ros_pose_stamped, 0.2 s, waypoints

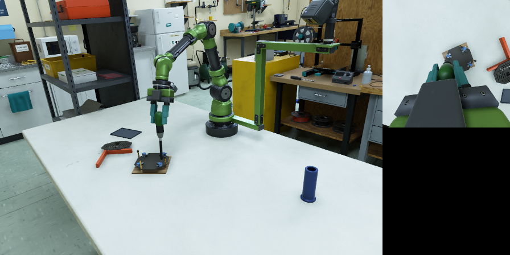R 435 99 214, 31 16 -94, 53 -85 3, 36. Camera 946 965 590, -56 -73 -38, -77 63 -6
pose: {position: {x: 0.4353, y: 0.0993, z: 0.2136}, orientation: {x: -0.945, y: -0.276, z: -0.172, w: 0.034}}
gripper: {position: 0.0360}

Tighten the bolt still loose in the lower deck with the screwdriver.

pose: {position: {x: 0.4359, y: 0.0991, z: 0.2145}, orientation: {x: -0.945, y: -0.275, z: -0.172, w: 0.035}}
gripper: {position: 0.0000}
